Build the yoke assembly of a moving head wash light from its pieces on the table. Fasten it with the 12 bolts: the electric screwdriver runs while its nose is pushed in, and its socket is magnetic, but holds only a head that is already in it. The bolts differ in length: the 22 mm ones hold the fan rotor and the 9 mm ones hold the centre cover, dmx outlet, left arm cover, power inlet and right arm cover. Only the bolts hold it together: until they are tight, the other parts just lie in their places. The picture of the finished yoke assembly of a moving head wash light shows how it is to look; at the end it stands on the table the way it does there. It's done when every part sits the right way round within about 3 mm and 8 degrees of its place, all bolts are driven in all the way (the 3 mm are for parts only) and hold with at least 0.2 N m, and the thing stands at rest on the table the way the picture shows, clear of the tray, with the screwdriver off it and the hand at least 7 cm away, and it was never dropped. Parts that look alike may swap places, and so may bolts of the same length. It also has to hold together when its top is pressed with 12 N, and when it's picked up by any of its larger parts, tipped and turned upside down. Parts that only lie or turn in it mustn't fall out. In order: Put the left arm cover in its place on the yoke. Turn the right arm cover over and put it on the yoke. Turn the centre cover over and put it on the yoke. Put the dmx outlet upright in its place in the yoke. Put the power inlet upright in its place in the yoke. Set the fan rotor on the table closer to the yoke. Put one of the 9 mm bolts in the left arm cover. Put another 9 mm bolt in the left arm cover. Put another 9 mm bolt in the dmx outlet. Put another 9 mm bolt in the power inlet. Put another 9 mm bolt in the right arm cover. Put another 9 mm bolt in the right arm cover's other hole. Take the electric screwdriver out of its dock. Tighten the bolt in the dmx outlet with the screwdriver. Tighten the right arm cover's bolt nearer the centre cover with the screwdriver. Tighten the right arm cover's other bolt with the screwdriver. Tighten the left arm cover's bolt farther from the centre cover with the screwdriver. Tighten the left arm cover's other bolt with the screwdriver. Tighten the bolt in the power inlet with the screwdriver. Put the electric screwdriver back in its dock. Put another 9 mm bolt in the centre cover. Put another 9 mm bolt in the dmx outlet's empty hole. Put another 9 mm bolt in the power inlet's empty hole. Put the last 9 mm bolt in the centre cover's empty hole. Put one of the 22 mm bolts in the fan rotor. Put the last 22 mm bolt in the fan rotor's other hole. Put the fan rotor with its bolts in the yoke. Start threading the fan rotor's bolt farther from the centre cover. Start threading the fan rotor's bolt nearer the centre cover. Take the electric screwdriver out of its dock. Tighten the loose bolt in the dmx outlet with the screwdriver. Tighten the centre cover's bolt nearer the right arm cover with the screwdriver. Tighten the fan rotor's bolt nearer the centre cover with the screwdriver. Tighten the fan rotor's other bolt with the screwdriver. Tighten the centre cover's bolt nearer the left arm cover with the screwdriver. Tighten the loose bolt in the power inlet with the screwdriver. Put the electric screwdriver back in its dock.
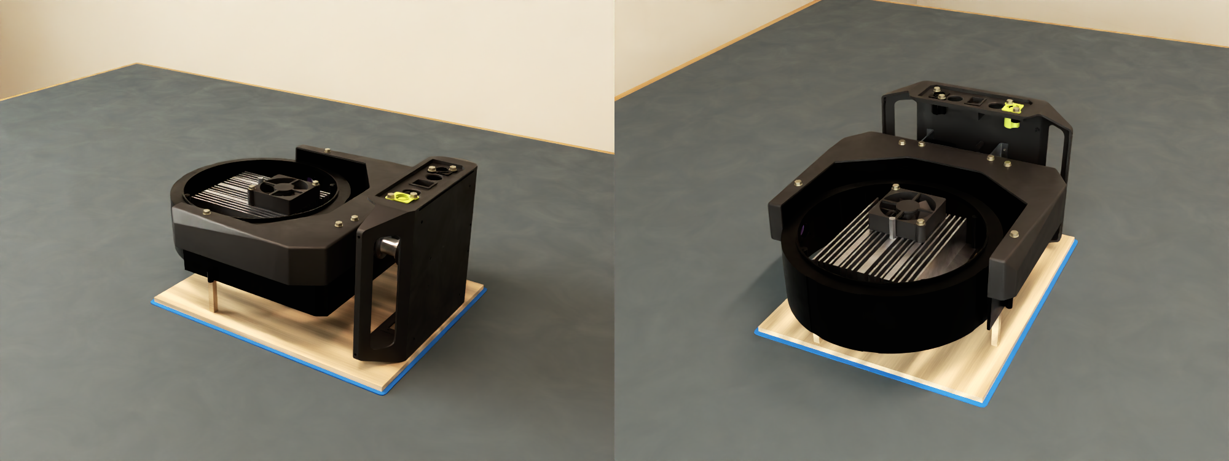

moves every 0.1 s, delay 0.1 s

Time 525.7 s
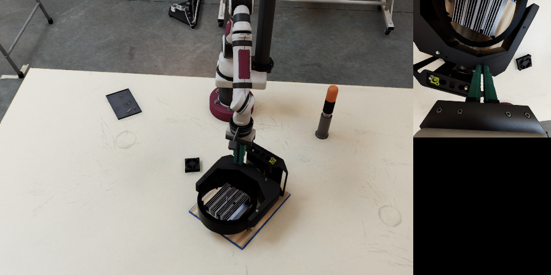C547 R524783489501600500411501546004

R500502500500554500500
R500502500501556500500
R500502500501556500500
R500502500500556500500
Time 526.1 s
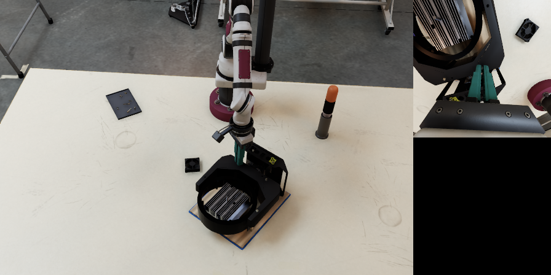C547 R525784490501600500465501594004

R500502500500555500500
R500502500500555500500
R500502500500555500500
R500502500500556499500
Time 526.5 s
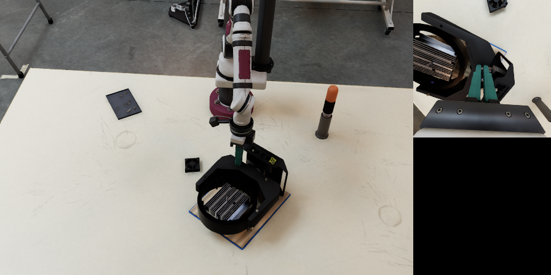C547 R526784490500600499544501590004

R500502500500556499500
R500502500500556500500
R500502500500555500500
R500502500500555499500
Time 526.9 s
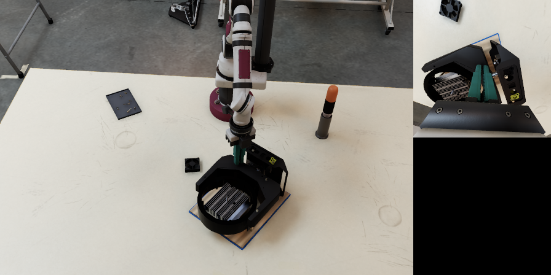C547 R526784489500600499592501539004

R500502500500556499500
R500502500500556500500
R500502499500556500500
R500502499500556499500
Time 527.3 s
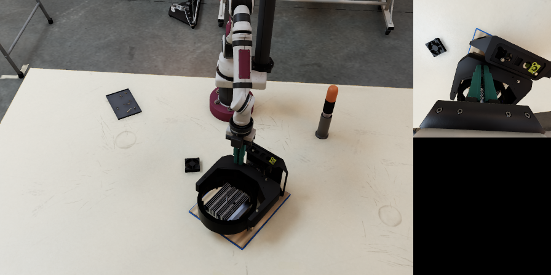C547 R526784488499600500587501451004

R500502499500555499500
R500502499500555500500
R500502499500556500500
R499502500499556500500
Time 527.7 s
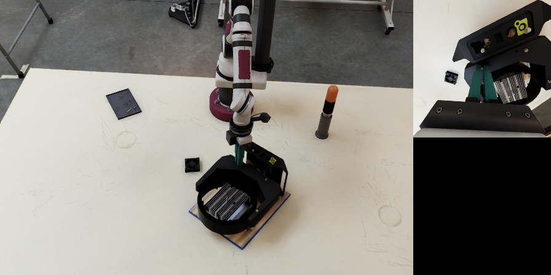C547 R526784488499600501525501403004

R500502500499556500500
R500502500500556500500
R500502500500555500500
R500502500500547500500
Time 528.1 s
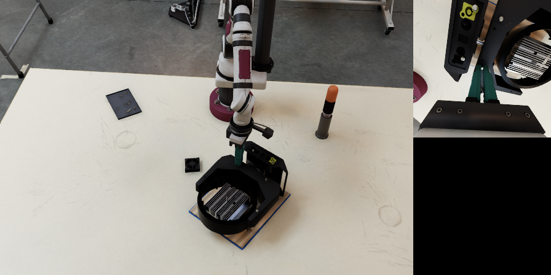C547 R525784488500600501447500415004

R500502500500527500500
hold
hold
hold
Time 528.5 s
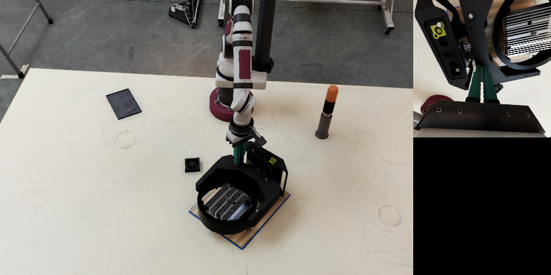C547 R524784488500600501416500445004

hold
R500500500
R500499500
hold
R500498500500504500500
R500498500500521500500
R499498500500538500500
R500498500500543500500
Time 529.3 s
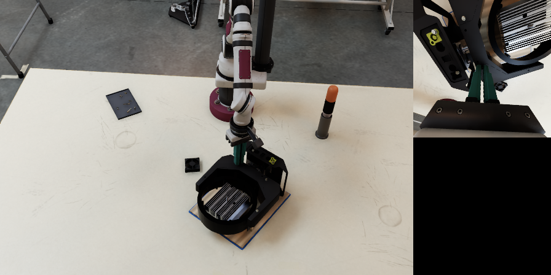C547 R524784488500600501407500464004

R500498500500539500500
R500498500500524500500
hold
hold
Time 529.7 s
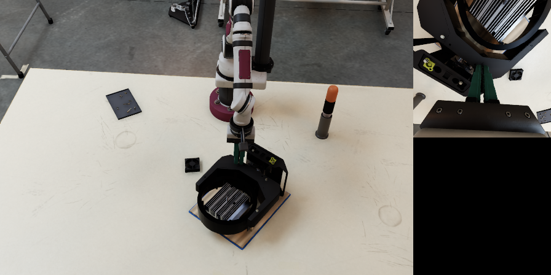C547 R524784489500600500400500508004

R500498500500500500500
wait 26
R500498500500500500514
R500498500500500500505
hold
hold
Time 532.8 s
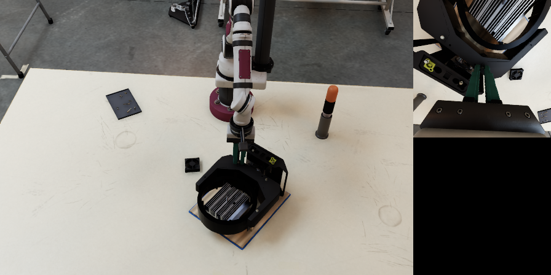C547 R524783489500600500400500509009

hold
R500496500
R499490501
R491488506501503500500
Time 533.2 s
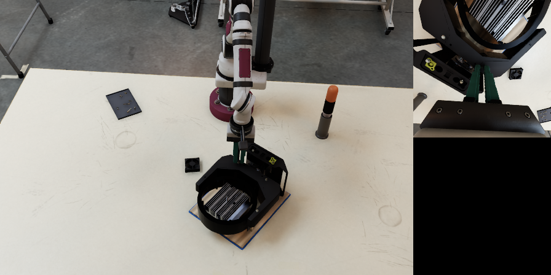C547 R524782489500600500400500509009

R479490514503507499500
R468496522504511499500
R462502528505513499500
R459506532506514499500
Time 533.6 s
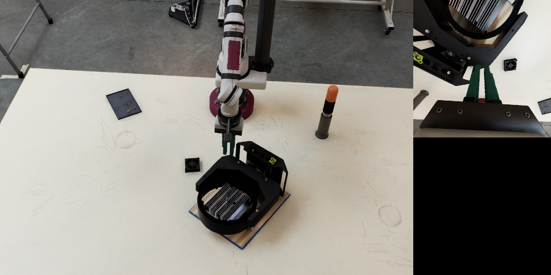C547 R514779496502600504402501520009

R459508534506515499503
R460508536505515499500
R462509536505514500500
R464510537505514500500
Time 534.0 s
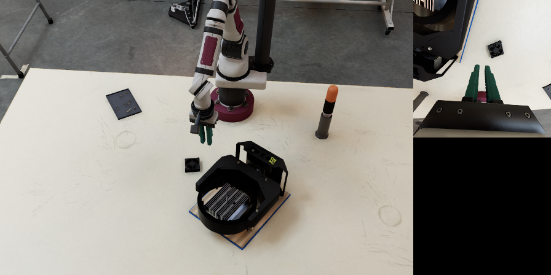C547 R497782510507599509409502541012

R464511538505514500500
R464511539505514500500
R466511540505514499500
R466510541504513499500
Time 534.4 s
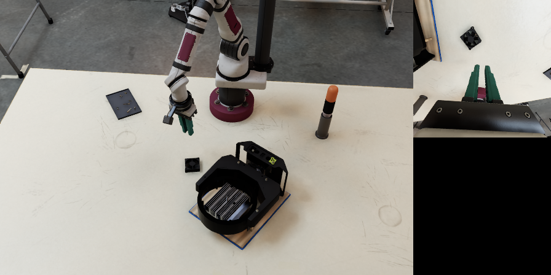C547 R482786526511598513419501559012

R466510540503513500500
R466511539503514501500
R466511539503514501500
R466511539502513501500
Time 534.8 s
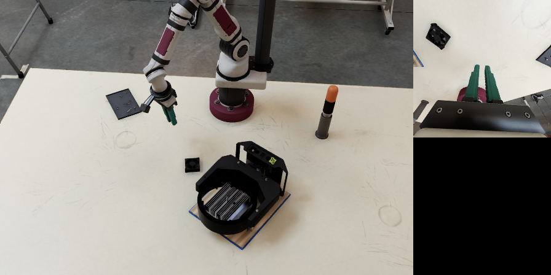C547 R467790543516598513433501574012

R466512539501513501500
R466511539501513502500
R467510539501513502500
R466510539501513503500
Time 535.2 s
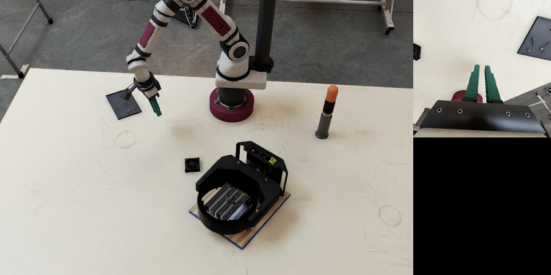C547 R453795559518598510449501586012

R465510539501513503500
R465509540500513504500
R465509540500513504500
R465509541500513505500
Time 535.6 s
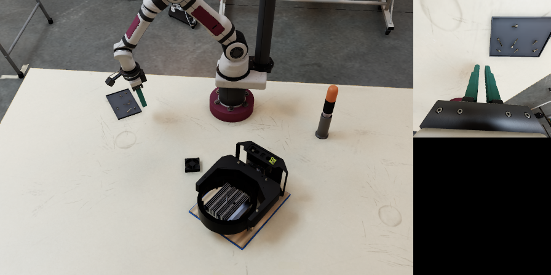C547 R441798573517598506464501593012

R465509541500513505500
R468509539500513506500
R471509536500512506500
R478509528501509505500
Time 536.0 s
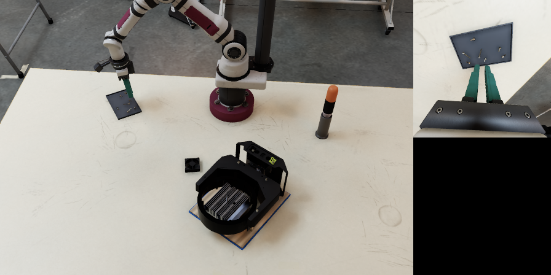C547 R425803592511599501485501599012

R486509518501506503500
R492506509501503502500
R497503503
hold
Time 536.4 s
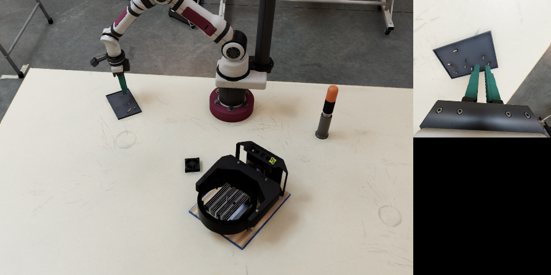C547 R420805599508600500493500600012

hold
hold
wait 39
R496501500
R490503500
